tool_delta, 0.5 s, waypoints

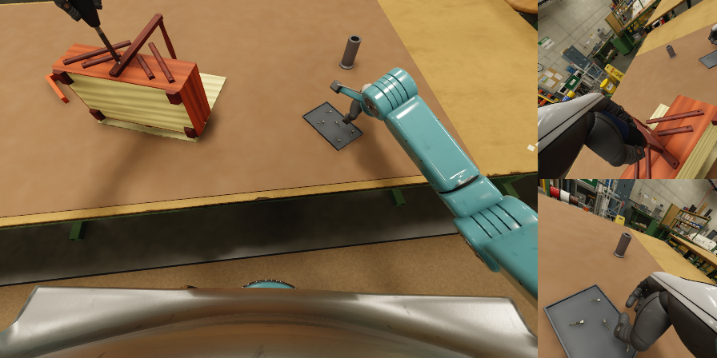R 218 483 446, -21 97 14, 57 0 82, 5, tips 18 32 107, 18 61 108, 6 44 74. L -325 225 471, 0 100 3, -46 3 -89, 26, tips 15 -17 124, 23 -59 125, 6 -58 126. Base. Camera 1276, 0 89 46, 100 0 0

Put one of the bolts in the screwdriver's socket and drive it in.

R500500500500500500499t500500500i500500500m500500500 L500501511500500500484t501473493i498514494m499514492 B500500500
